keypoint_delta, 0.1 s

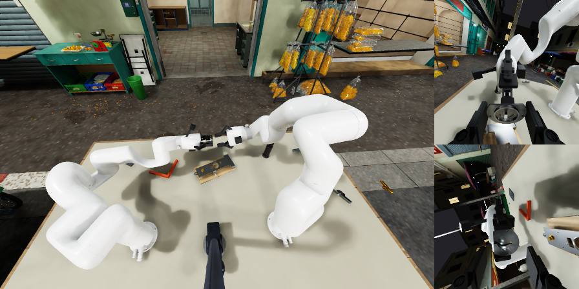R 14 606 556, -97 20 -13, 23 95 -23, 60. L -46 609 554, 100 0 8, 7 -26 -96, 57. Camera 805, 0 76 65, 100 0 0

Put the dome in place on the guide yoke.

R499500500 L500500500499501506500498494
